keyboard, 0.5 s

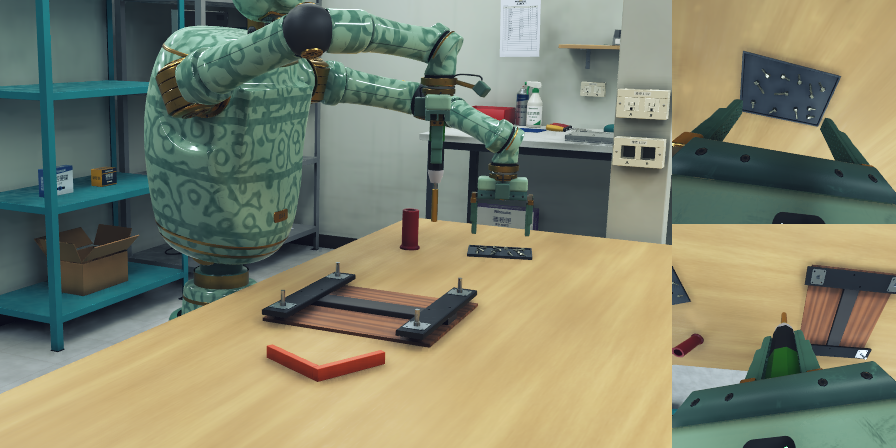R 199 233 1837, 0 100 0, -12 0 -99, 30. L 388 441 2150, 0 100 0, 98 0 -17, 110. Base. Camera 502, 0 20 98, 100 -2 0

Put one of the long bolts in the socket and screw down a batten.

R> x29 L> a20 f14 w9 q21 x92
